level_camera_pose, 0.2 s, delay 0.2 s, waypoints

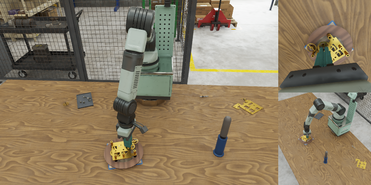R -74 749 670, 0 100 0, -36 0 -93, 4. Camera 806, -2 57 82, 100 3 0
R482687417500600500464500407004

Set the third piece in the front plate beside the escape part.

R482688417500600500464500407006
